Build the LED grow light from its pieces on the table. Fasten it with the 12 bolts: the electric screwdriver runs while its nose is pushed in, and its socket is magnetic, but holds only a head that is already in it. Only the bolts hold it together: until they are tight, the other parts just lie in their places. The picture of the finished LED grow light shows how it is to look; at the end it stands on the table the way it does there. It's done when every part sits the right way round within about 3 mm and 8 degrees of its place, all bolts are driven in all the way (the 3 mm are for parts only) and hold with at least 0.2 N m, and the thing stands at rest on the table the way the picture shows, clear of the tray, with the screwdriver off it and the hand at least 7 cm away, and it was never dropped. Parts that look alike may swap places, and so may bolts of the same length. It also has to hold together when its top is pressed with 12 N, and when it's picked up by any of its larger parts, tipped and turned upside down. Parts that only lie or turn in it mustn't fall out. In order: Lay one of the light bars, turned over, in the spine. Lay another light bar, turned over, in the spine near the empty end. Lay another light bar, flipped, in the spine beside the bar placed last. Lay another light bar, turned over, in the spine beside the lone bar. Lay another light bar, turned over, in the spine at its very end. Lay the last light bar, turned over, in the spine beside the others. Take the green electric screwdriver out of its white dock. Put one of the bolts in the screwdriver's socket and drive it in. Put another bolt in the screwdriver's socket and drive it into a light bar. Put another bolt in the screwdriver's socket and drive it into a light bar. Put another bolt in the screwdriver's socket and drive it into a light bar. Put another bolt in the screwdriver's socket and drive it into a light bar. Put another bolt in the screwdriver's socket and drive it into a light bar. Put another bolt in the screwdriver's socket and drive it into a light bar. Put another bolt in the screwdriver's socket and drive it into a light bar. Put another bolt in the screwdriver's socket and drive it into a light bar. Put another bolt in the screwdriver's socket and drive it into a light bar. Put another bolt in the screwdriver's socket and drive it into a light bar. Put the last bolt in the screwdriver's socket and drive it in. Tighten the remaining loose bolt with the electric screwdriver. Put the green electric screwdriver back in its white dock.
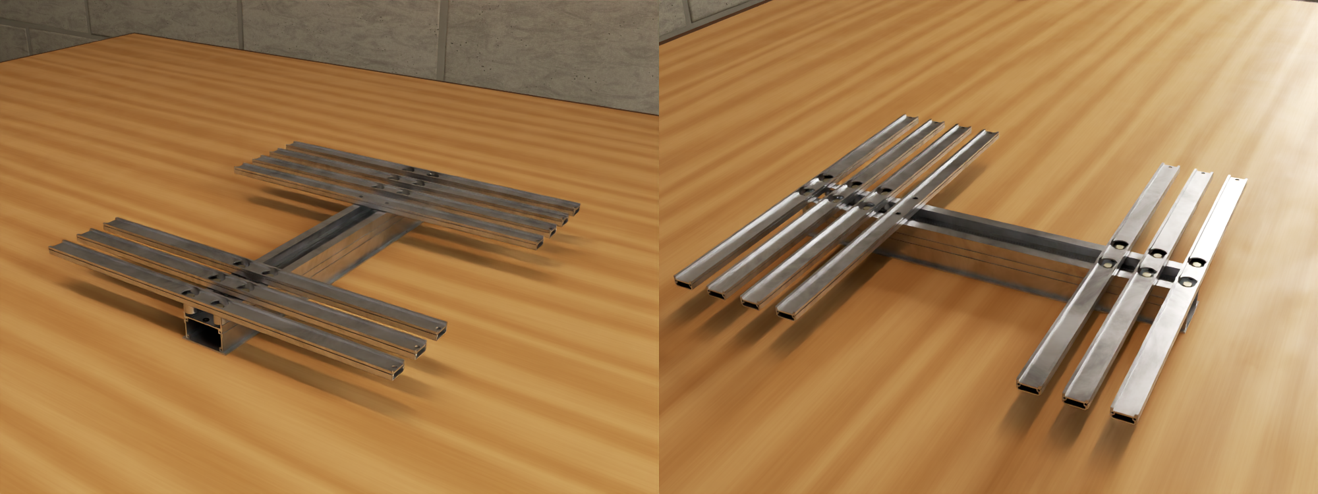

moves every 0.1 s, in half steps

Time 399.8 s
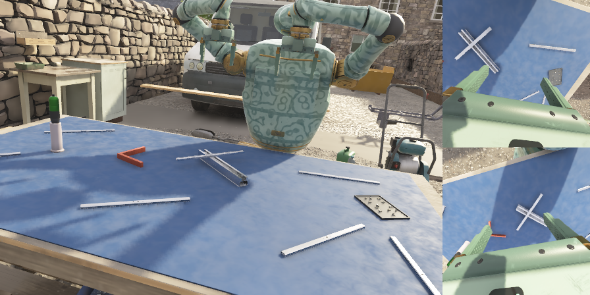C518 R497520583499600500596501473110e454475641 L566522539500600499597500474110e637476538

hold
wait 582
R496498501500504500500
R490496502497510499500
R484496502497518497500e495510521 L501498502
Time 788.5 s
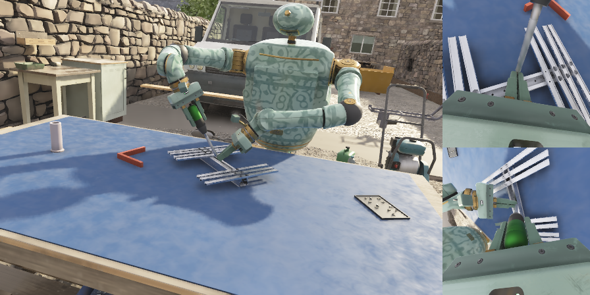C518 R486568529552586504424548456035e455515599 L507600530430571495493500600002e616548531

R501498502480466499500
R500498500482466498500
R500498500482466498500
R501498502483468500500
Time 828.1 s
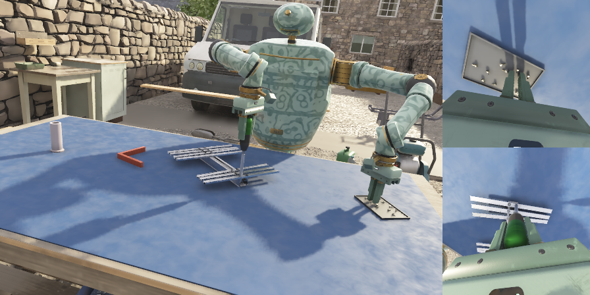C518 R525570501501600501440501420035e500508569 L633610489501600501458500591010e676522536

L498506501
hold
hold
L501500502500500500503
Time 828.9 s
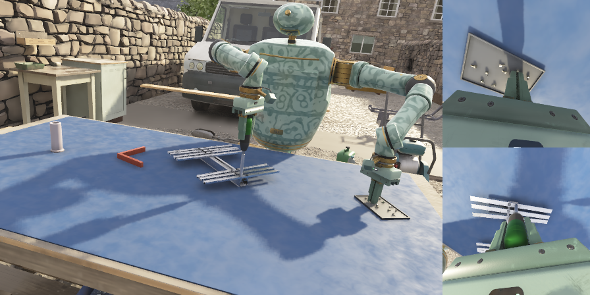C518 R525570501501600501440501420035e500508569 L633611489501600501458500591003e676522536

hold
L500500500500500500495
hold
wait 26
L501496502
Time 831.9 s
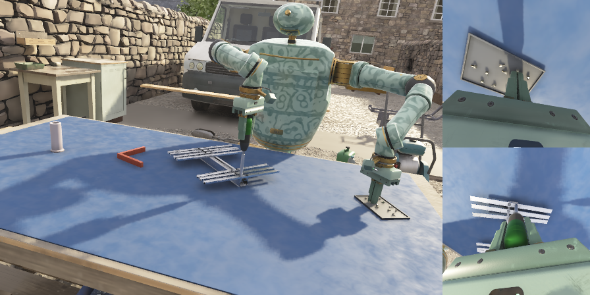C518 R525570501501600501440501420035e500508569 L633611489501600501458500591002e676522536

L501490502
L498472501e503480501
L496452501
L481440507500502500500
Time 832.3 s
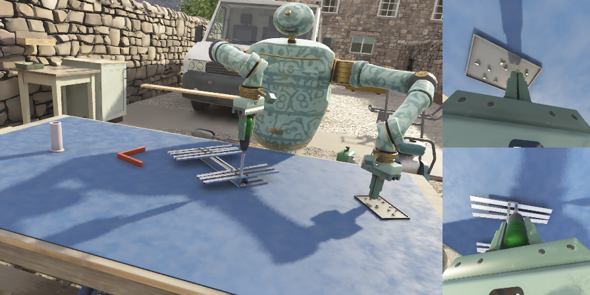C518 R525570501501600501440502420035e500508569 L633607489500600500458500591002e677519537

L461442515500504500500
L434458523500506500500
L412478534500508500500
L403492542500508500500
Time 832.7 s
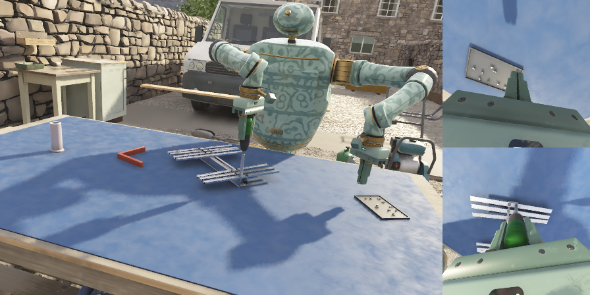C518 R525570501501600501440501420035e500508569 L620597494501600500462500593002e673515535

L398498548501508502500
L399500554501508504500
L405500560500508504500e448498477
L406500567500510506500
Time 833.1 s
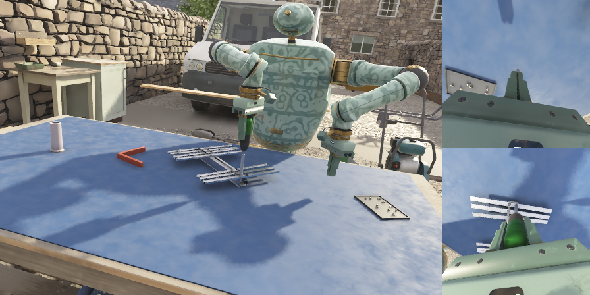C518 R525570501501600501440502420035e500508569 L601596504499600500467500594002e662514529

L410500567499510509500
L412500571499508509500
L413500574500508511500
L411500575499508513500
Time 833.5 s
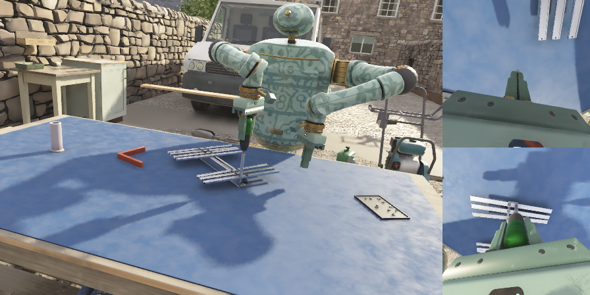C518 R525570501501600501440501420035e500508569 L579597521493600500474499597002e651516525

L410500573498508516500
L410500571499508520500
L405500569498508522500
L399500561497508527500e441526497
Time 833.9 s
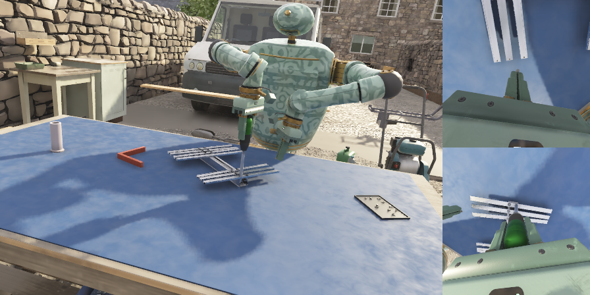C518 R525570501501600501440501420035e500508569 L560597536480598499480497598002e638521524

L394500552494510530500
L386498533494510534500
L383496513495508536500
L382494488494506539500
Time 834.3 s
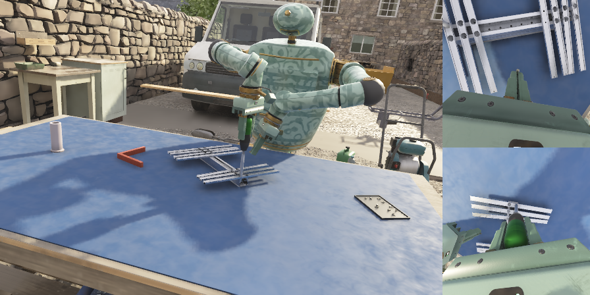C518 R525570501501600501440501420035e500508569 L539597544461592498487497599002e626529524

L385494469494506539500
L395498455493506537500
L406502446493504533500
L431510449495502526500
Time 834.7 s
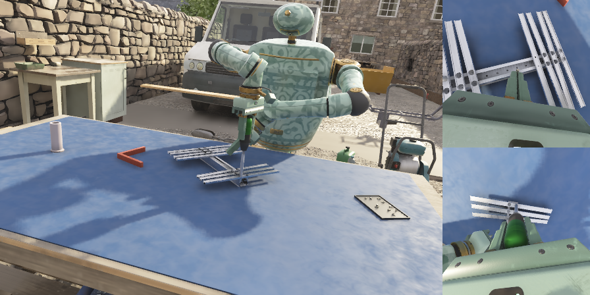C518 R525570501501600501440502420035e500508569 L513597536437577497492498600002e618539528

L454520460496500519500e482528514
R501502502 L479526474495500510500
L495530487
L500526496
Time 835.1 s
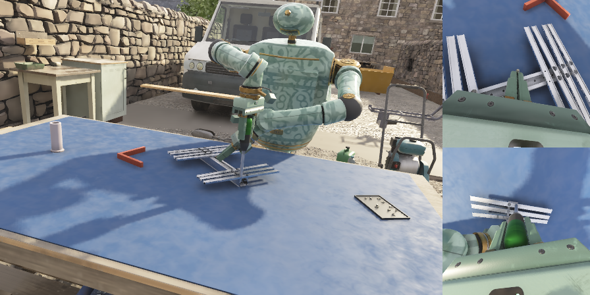C518 R525570501501600501440501420035e500508569 L507602531430571496493499600002e615544530

L501516497
hold
hold
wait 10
R498498501
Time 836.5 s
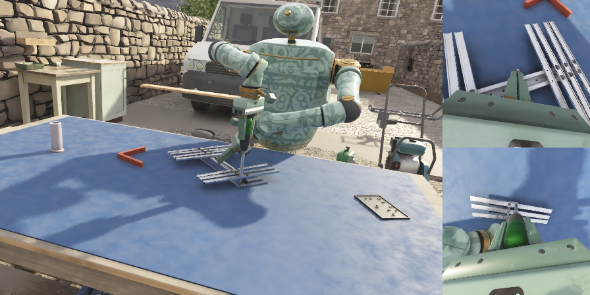C518 R525570501501600501440501420035e500508569 L507603531430571496493499600002e614545530

R499494503
R499490503
R501486502
R501482502
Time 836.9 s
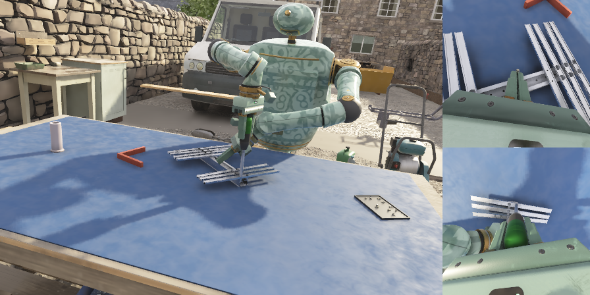C518 R525569501501600501440501420035e499507569 L507603531430571496493499600002e615545530

R500480500
R500466500
R496450501
R488436509499500498500 L502500499
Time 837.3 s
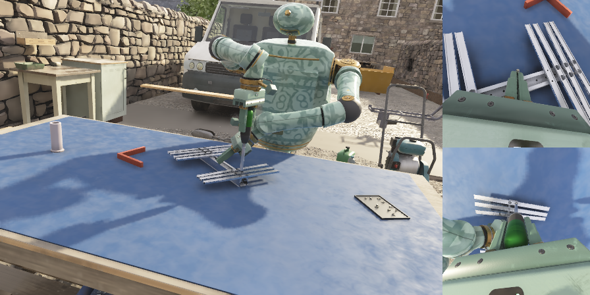C518 R525562501501600501440501420035e500504569 L507603531430571496493499600002e614545530

R476432516498500494500 L502496499
R454446531496502491500 L501486497
R435468542495502487500 L499480496501500502500
R423490551494500485500 L493482488500500511500
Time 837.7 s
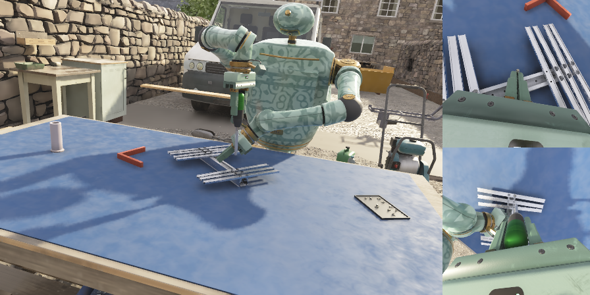C518 R516551507507600498440503420035e486497576 L507601530430571496493499600002e615544530

R420506554494500483500 L485486478499500520500
R419514557494502483500 L476488466498500529500
R418514555494502483500 L475486463498500533500
R425514550494500485500 L482488470497500527500
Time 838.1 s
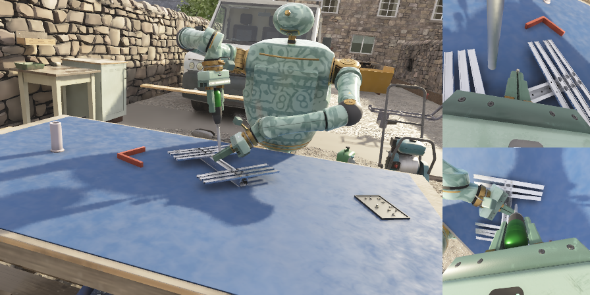C518 R500554517517598493440505420035e464500592 L503599525420560495493499600002e617549531

R439516543496500489500 L491492482498498516500
R463518527497500493500 L497496493
R486518514
R498514507
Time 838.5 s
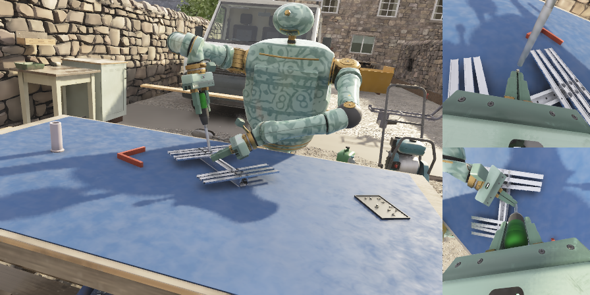C518 R489558524525596490440507420035e456505600 L501597521414551494493499600002e617551532

R501508504
hold
hold
L500498500
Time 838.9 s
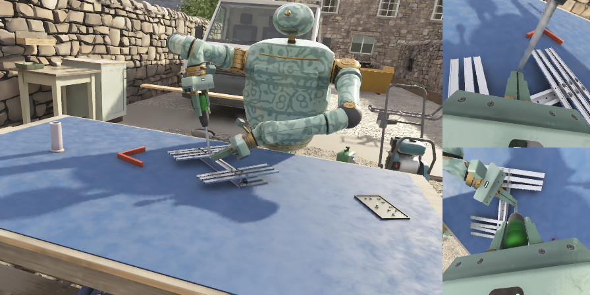C518 R489560525525596490440507420035e456505600 L501598521414551494493499600002e617551532

hold
L501498502
hold
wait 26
R501500502499500498500
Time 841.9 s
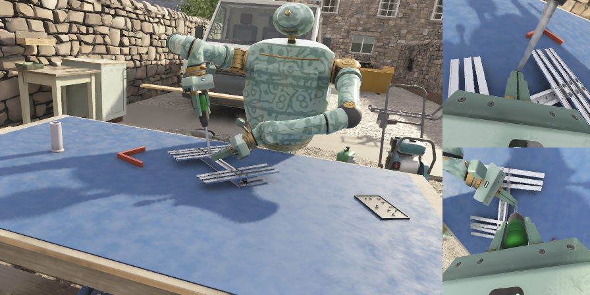C518 R489560525525596490440507420035e456505600 L501597521414551494493499600002e617550532

R503504501
R503504503497500499500
R503502503
R501500502
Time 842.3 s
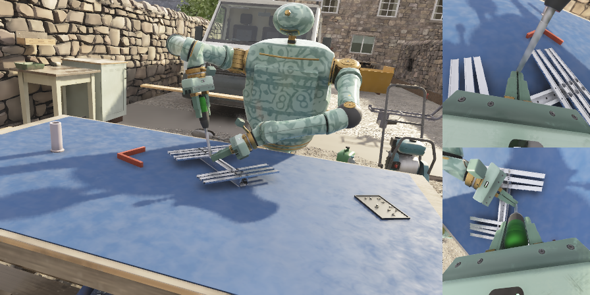C518 R490561525526596489440507420035e455506601 L501597521414551494493499600002e617550532

hold
R501498497
hold
R500498496504500500500
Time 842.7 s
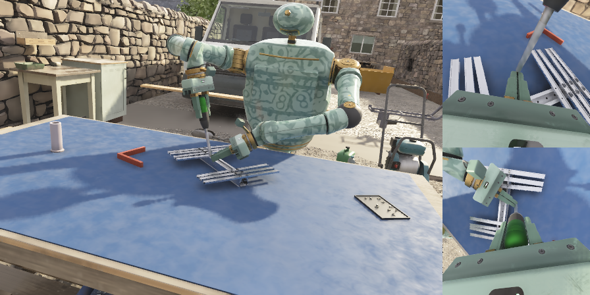C518 R490561524526596489440507420035e456506600 L501598521414551494492499600002e617550532

R501498491507500502500
R501498487509498501500
R504498488511496502500
R504498488511496502500
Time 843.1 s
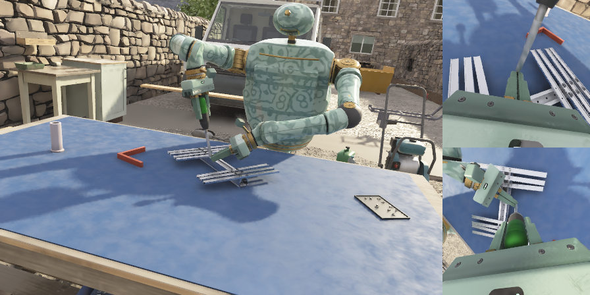C518 R490561521525597498442514420035e460505595 L501598521414552494492499600002e617551532

R502498489511498502500
R501498491511508500500
R501498497509520501500
R502498499507530502500
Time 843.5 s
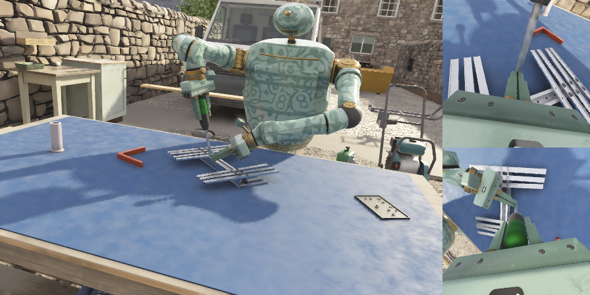C518 R490561520525597503435519427035e465505590 L501598521414551494493499600002e617550532

R501498502507536502500
R501498502509538501500 L501498502501500502500
R500498500509538501500 L501498502
R500496500509538501500
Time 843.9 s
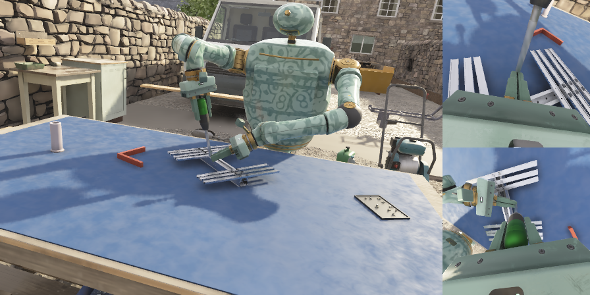C518 R490561520525597503419523446035e465505590 L501597521414551494493499600002e617551532

R501496502509538501500
R501496502507536502500
R501498502509536501500
R500496500509538501500
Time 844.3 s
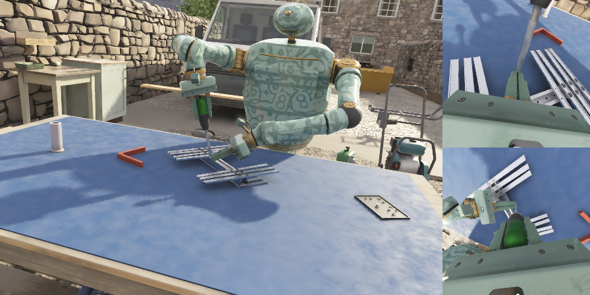C518 R490561520526597502406526476035e464505590 L501597521414551494493499600002e617551532

R500496500509538501500
R501496502507536502500
R501498502507536502500
R501498502504526500500
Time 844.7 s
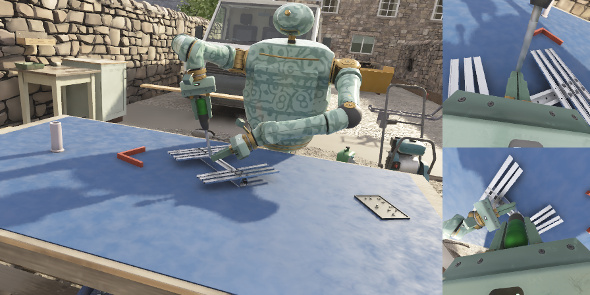C518 R490561520526597502403526503035e464505590 L501597521414551494493499600001e617551532

R500498500503506501500
R500498500498496501500
hold
R501498502
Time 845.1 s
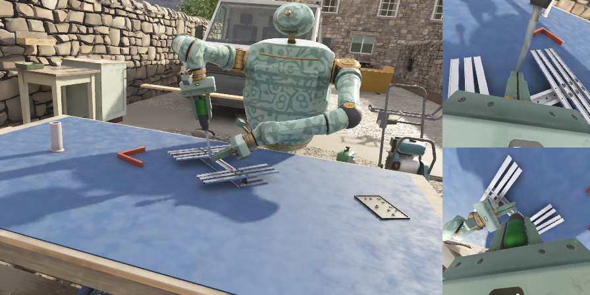C518 R490561520526597502403526503035e464506590 L501598521414551494492499600002e617551532

hold
hold
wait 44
L501498502500500500515
L501498502500500500508
